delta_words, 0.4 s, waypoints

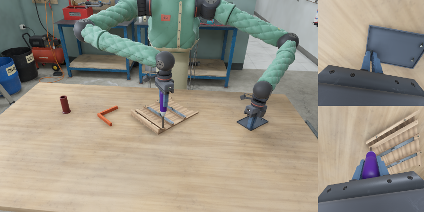R 23 585 979, -1 100 0, -42 -1 91, 33. L 484 743 1007, -9 99 -5, 87 10 49, 7. Base. Camera 760, 0 53 85, 100 0 0

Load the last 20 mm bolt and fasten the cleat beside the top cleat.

R down 5 away 1 tipaway 0 close 33 L right 1 down 2 away 1 tipaway 1 tipright 1 open 1 B500500500
